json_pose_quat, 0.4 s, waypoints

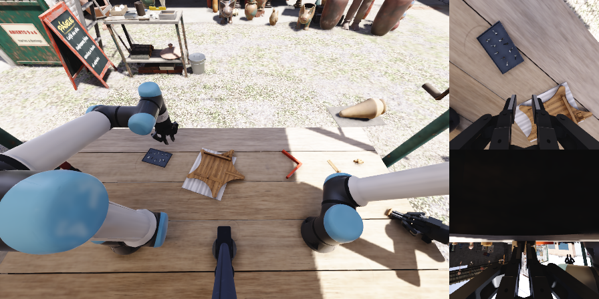R 128 -804 25, 66 57 -49, -65 76 0, 7. L 460 270 190, 0 1 -100, 65 -76 -1, 26. Camera -87 -1 855, 59 0 -81, -1 -100 0
{"right": {"position": [0.128, -0.804, 0.025], "rotation": [0.474, -0.300, 0.809, 0.179], "gripper": 0.007}, "left": {"position": [0.460, 0.270, 0.190], "rotation": [0.004, -0.938, -0.345, -0.002], "gripper": 0.026}}

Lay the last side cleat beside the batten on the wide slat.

{"right": {"position": [0.227, -0.736, 0.119], "rotation": [0.465, -0.394, 0.788, 0.088], "gripper": 0.000}}
